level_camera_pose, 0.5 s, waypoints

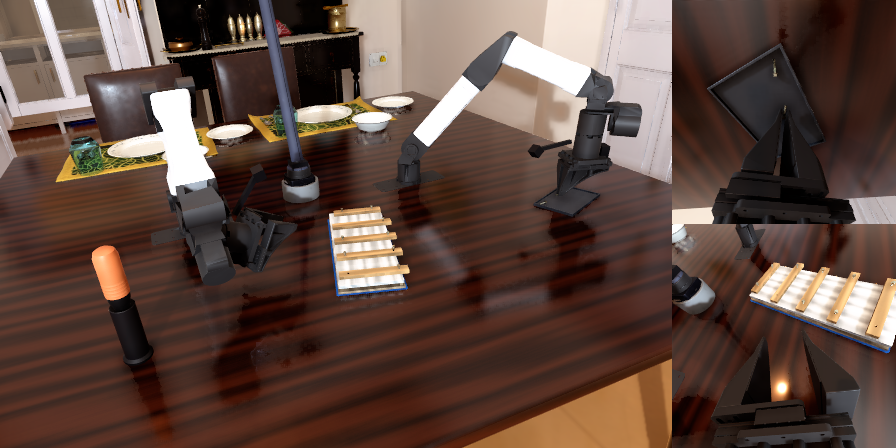R -134 444 873, 64 50 58, 66 3 -75, 45. L 515 517 1096, -2 100 0, -5 -1 100, 6. Camera 542, -3 46 89, 100 7 0
R467611468564550558566503425045 L629629524498600500495499600006

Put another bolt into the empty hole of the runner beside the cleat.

L630629522498600499447500585000
